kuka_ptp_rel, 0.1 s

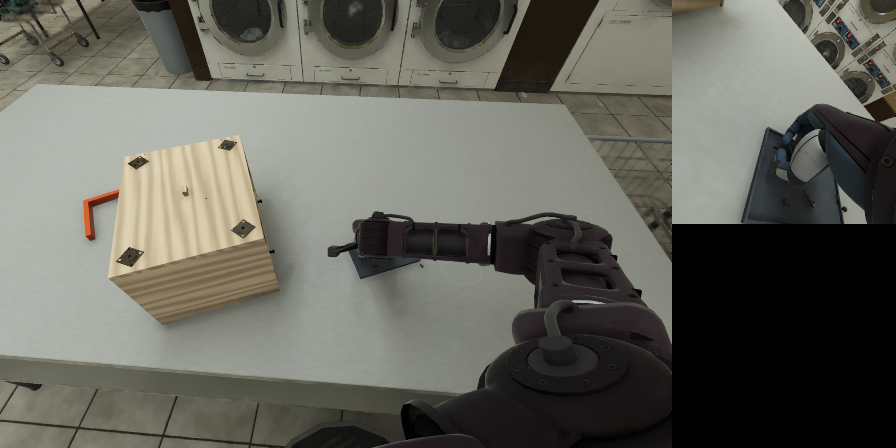R joints 37 57 -68 105 18 -66 84, 471 -266 10, 0 0 -100, 92 -38 0, 2, tips 14 28 91, 15 50 92, 6 37 62, -8 34 55, -18 33 50. Torso joints 672. Base. Head -26 51. Camera 119 -36 627, 56 -27 -78, -44 -90 0

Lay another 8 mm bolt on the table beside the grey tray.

PTP_REL {A1 -0.06, A2 -0.21, A3 -0.03, A4 -0.16, A5 -0.15, A6 -0.01, A7 0.06}
GRIP(2.6)
